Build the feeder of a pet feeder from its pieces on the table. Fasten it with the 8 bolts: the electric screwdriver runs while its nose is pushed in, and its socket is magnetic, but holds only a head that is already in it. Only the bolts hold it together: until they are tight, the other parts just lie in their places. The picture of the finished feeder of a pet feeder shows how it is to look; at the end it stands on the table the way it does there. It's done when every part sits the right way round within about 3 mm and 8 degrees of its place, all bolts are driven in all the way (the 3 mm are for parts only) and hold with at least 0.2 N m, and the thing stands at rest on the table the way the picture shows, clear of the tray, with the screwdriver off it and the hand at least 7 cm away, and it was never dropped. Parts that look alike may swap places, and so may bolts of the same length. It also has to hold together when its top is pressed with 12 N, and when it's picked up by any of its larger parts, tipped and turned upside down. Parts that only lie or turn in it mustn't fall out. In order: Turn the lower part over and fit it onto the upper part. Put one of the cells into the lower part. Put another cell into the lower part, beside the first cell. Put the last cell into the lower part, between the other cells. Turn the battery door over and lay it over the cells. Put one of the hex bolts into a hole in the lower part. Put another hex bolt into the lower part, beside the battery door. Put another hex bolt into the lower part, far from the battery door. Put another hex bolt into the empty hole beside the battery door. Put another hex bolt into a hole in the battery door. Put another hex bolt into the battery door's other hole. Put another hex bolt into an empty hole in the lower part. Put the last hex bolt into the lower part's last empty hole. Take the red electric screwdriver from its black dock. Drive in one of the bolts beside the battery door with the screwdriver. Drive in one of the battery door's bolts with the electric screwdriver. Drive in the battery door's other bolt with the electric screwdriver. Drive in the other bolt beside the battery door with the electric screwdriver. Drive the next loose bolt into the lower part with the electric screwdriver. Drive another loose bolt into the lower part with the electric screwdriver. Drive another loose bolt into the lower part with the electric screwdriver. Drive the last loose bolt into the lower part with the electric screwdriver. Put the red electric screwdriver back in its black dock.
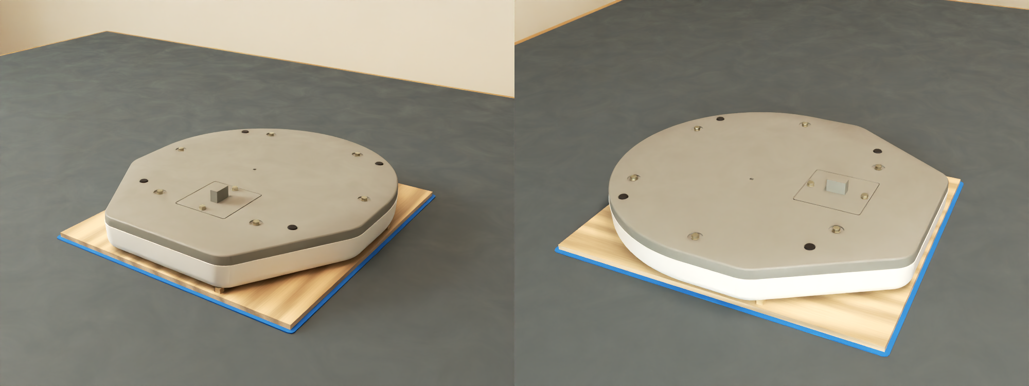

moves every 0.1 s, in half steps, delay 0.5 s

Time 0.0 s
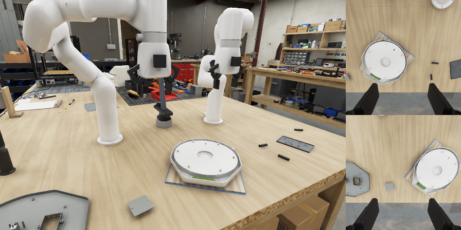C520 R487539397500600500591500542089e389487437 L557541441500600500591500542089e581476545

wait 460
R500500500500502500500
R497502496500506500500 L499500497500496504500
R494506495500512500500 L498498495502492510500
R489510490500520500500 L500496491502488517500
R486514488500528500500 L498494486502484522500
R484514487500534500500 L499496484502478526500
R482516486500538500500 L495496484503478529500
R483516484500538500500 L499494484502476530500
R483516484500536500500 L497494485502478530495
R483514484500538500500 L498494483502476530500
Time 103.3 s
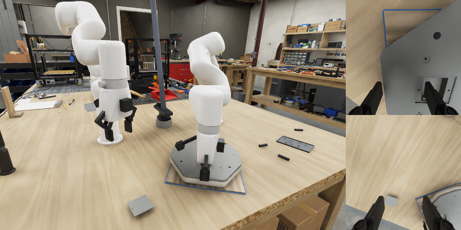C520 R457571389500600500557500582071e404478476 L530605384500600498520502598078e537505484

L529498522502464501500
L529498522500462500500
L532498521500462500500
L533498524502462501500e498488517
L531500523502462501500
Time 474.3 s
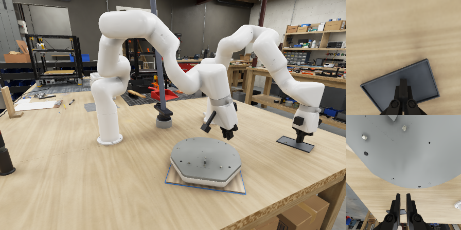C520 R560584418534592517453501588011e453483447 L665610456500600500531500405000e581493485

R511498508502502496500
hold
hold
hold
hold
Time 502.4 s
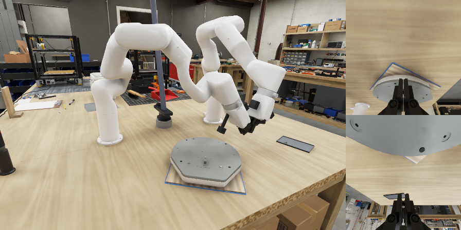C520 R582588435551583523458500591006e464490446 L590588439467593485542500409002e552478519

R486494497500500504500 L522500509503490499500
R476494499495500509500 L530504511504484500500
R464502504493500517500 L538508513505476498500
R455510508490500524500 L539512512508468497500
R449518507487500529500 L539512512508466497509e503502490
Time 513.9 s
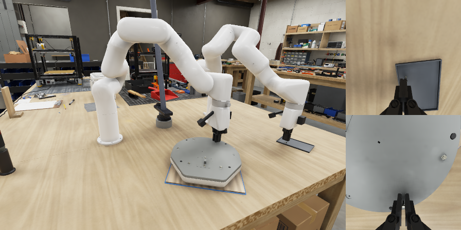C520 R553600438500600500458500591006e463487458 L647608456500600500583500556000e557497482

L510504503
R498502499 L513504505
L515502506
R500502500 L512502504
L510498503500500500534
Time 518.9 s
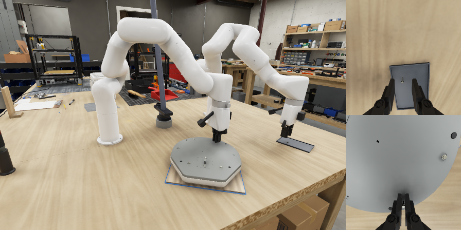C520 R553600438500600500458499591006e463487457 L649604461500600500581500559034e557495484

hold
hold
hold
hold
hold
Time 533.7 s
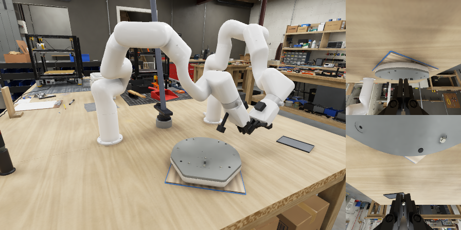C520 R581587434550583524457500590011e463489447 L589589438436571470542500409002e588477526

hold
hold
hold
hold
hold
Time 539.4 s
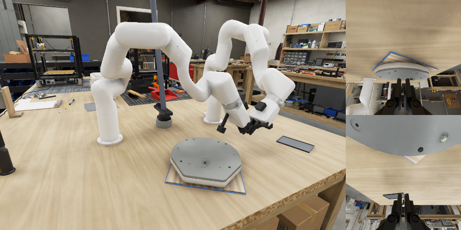C520 R581587435550583524457500590005e464490447 L589589438436571470542500409013e589477527

R476500472493500517500 L547488536509502482540e365500438
R471510465488498523500 L548480539511502474540
R468518458488498527500 L554474544513500471540
R466524453486500531500 L550468542515502467540e401526482
R464526447485502533500 L558468544517500468540
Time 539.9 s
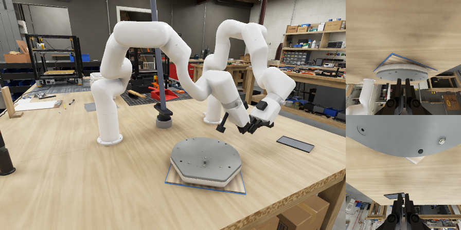C520 R580586433549584523458499591005e463489447 L593589441438573470543500410008e585476526

R467522451485500533500 L555468542517500468536
R467524451486500531500 L556470543517500468500
R469522456485500528500 L554470544515502467500
R473518465487500525500 L554466544515502467500
R482514475492500519500 L550468542516500470500
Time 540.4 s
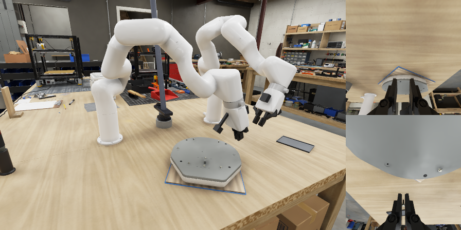C520 R572590423528595514458499591005e464490449 L606583452459589480543499410029e551480513

R489510483495500513500 L544474537514500473500e464524495
R495504493 L531484527510500481500
L519490519507500486500
R500500500 L509496509
hold
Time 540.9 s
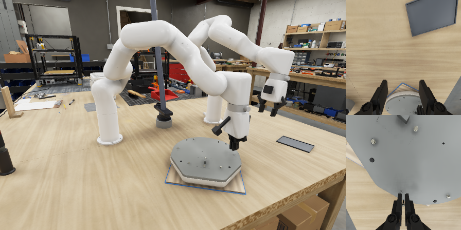C520 R564595411504600502458500591005e470494449 L620574463487599493542499409061e535488511

hold
hold
hold
hold
hold
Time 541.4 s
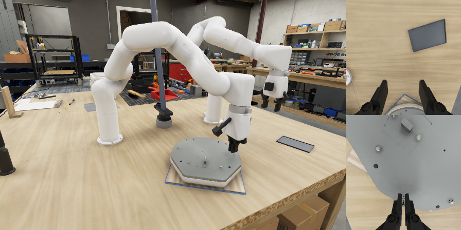C520 R563596410500600501458499591005e472496449 L626571468500600500543500410061e529493509

hold
Le515480528
Le535454562
Le551446579
L500500500e556454579
L500500500501500498500e558462574
Le556470566
Le553478557
Le552482552
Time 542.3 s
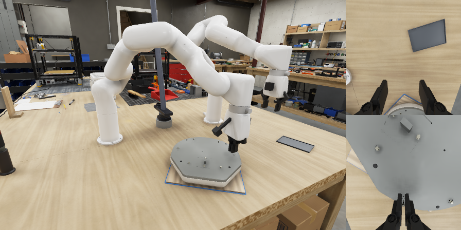C520 R563596410500600501458499591005e472496449 L626571468500600499543500410061e533488515

Le550488547
Le547490543
Le543494538
hold
hold
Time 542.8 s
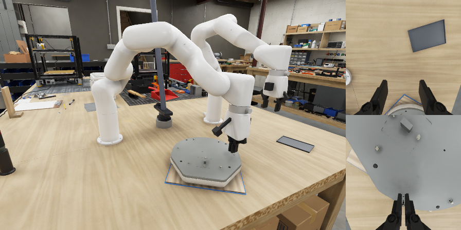C520 R563596410500600501458499591005e472496449 L626571468501600500543500410061e547478533

hold
hold
hold
hold
hold
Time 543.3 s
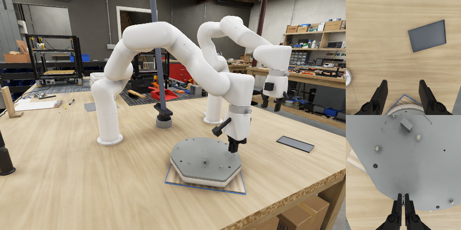C520 R563596410500600501458499591005e472496449 L626571468501600500543500410061e558476543

L500500500
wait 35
R500502500
R498506499
R496512498
R496514498
R498510499
R500506500
R502506501
hold
R501504503
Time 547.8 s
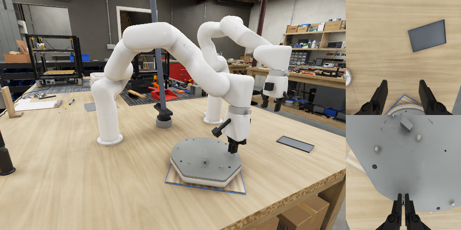C520 R563598410500600501458499591005e472496449 L626571468501600500543500409061e558476543

hold
hold
hold
hold
hold
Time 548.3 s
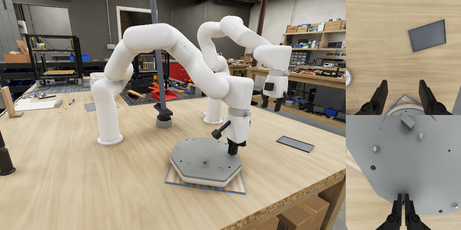C520 R563599410500600501458499591005e473497449 L626571468501600500543500409061e558476543

R500500500
hold
hold
R499500502
hold
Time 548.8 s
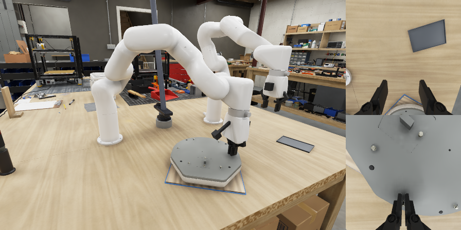C520 R563600410500600501458499591005e473497449 L626571468501600500543500409061e558476543

R500500500
R500502500
hold
R502502501
hold
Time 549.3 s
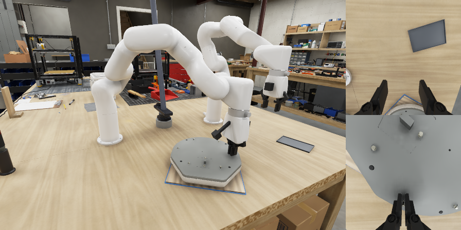C520 R563600410500600501458499591005e473497449 L626571468501600500543500409061e558476543

hold
R502500501
hold
hold
hold
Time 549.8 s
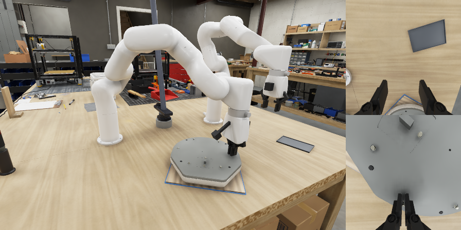C520 R563600410500600501458499591005e473497449 L626571468501600500543500409061e558476543

hold
hold
hold
hold
hold
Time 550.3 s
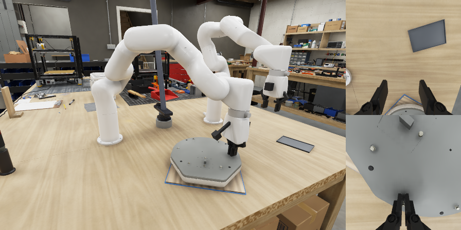C520 R563600410500600501458499591005e473497449 L626571468501600500543500409061e558476543

hold
hold
hold
hold
hold
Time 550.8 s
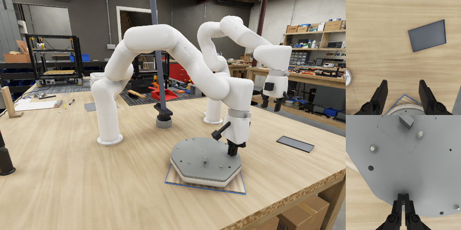C520 R563600410500600501458499591005e473497449 L626571468501600500543500409061e558476543

hold
hold
hold
hold
hold
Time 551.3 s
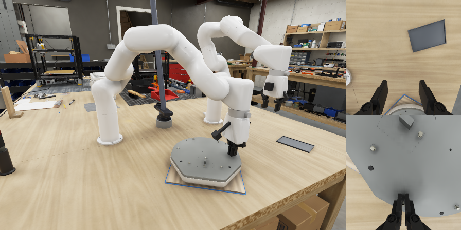C520 R563600410500600501458499591005e473497449 L626571468501600500543500409061e558476543

hold
hold
hold
hold
hold
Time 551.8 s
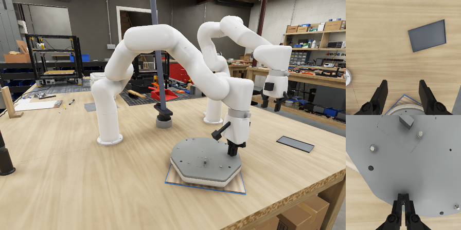C520 R563600410500600501458499591005e473497449 L626571468501600500543500409061e558476543

hold
hold
hold
hold
hold
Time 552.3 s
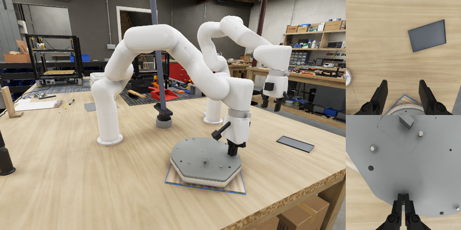C520 R563600410500600501458499591005e473497449 L626571468501600500543500409061e558476543

hold
hold
R501502498
R501504498
R501506498500500500505
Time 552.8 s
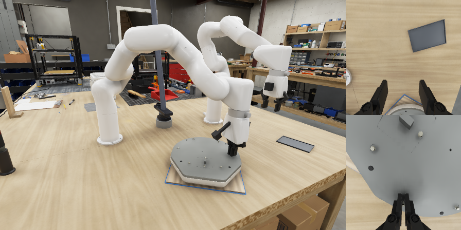C520 R563600410500600501458499591005e473497449 L626571468501600500543500409061e558476543

hold
hold
R500504500
hold
hold
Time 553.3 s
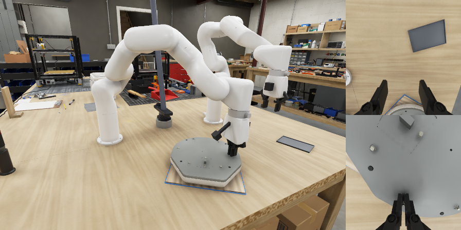C520 R563601410500600501458499591005e473497449 L626571468501600500543500409061e558476543

hold
R498494499
R498484499
R489474499500502500500
R476468499500504500500
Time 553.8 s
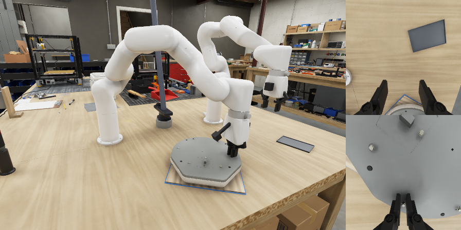C520 R563601410500600501458499591011e474498449 L626571468501600500543500409061e558476543

R452466497500508500500
R429468497500512500500
R412472495500516500500
R403478496500516500500
R396474495500516500500
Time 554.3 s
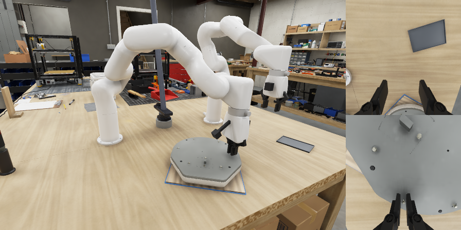C520 R562598410500600501458499591011e472496449 L626571468501600500543500409061e558476543

R395476493501518503500
R395478493501518503500
R394480492500518500540
R397480493500518500540
R397480493501518503540
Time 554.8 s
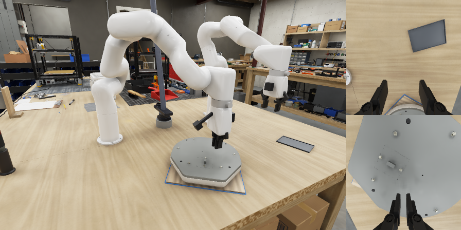C520 R543590409501600500469500595011e457484452 L626571468501600500543500409061e558476543

R401480495501516503537
R397478493502516501500
R397476493500518500500
R398476492499518502500
R400476488501516503500
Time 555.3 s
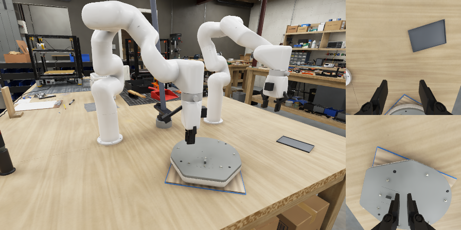C520 R516585407501600500484500599019e434476457 L626571468501600500543500409061e558476543

R398476478502518501500e427516536
R403478469502518501500
R402478462499520502500
R405476461499518502500
R406478464501518503500e470516532
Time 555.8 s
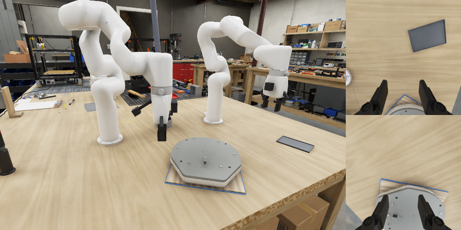C520 R489579406501600500500500600056e411475464 L626571468500600500543500409061e558476543

R405478466501518503500
R399478465501516503500
R399480469499514502500
R393480471500516500500e488514532
R398480478500516500500
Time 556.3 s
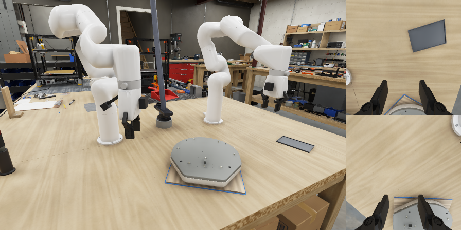C520 R464573398501600500516500599056e396480474 L626571468501600500543500409061e558476543

R396480484499516502500
R401480495501514503500e494516533
R396478504501516503500
R395478510499516502500
R398480514499516502500e503518538
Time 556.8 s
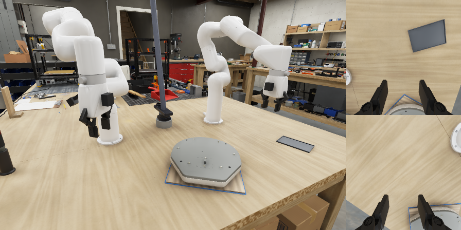C520 R438568390501600500530499595056e391484483 L626571468501600500543500410061e558476543

R396480518502518501500
R402480519502516501500
R402478519500516500500e508508523
R401478520499518502500
R400478522501518503500e508502511
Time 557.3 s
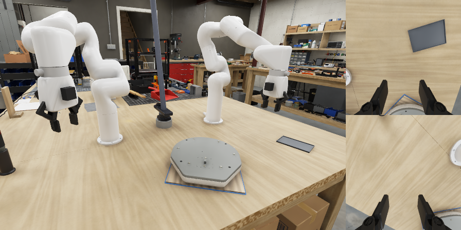C520 R411563389500600500544500590056e389489493 L626571468501600500543500409061e558476543

R400476518502518501500
R400476513502518501500
R400476506500518500500e502486479
R400480502500518500500
R409488497501516503500e494484465
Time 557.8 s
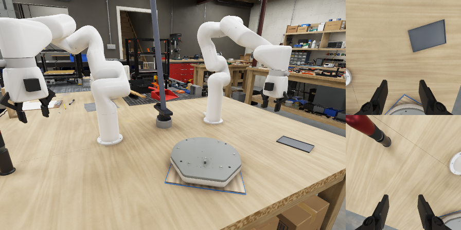C520 R384557394501600500557500582056e391492500 L626571468501600500543500409061e558476543

R426500495501512503500
R447514497499510502500
R472522497
R490522497
R498516499
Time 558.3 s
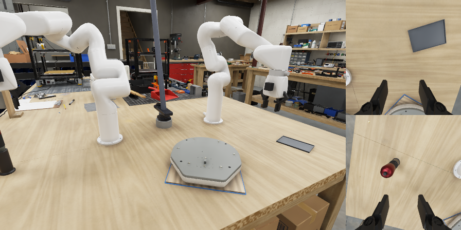C520 R357551397501600500570499571056e392489497 L626571468501600500543500409061e558476543

R500506500500500500500
R500500500
hold
hold
hold
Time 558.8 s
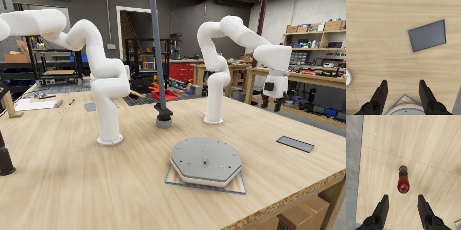C520 R345554396500600500575500566056e391487492 L626571468501600500543500409061e558476543

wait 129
R500502500
R499508502
R498520504
R498534508e495506506
R498546508
R497554505
R499556502
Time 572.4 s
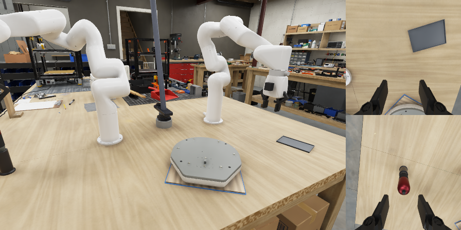C520 R345555396500600500575500566056e391487492 L626571468501600500543500409061e558476543

R499550502e492504498
R500540500
R499524497
R501514498
hold
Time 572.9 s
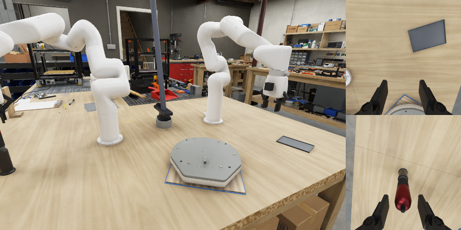C520 R345566397501600501575499566056e390488492 L626571468501600500543500409061e558476543

hold
hold
R500500500500500500460
R500500500500500500460
R500500500500500500460
